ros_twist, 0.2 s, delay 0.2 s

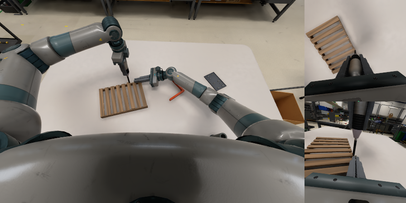R 585 129 46, 3 93 -35, 100 -3 0, 2. L 576 180 159, 1 1 -100, 100 -4 1, 36. Base. Camera 115 1 710, 42 1 -91, 2 -100 0

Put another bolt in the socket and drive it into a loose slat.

right_twist: {linear: {x: 0.000, y: 0.000, z: 0.000}, angular: {x: 0.00, y: 0.00, z: 0.00}}
right_gripper: {position: 0.004}
left_twist: {linear: {x: 0.000, y: 0.000, z: 0.000}, angular: {x: 0.00, y: 0.00, z: 0.00}}
left_gripper: {position: 0.000}
cmd_vel: {linear: {x: 0.000, y: 0.000}, angular: {z: 0.00}}
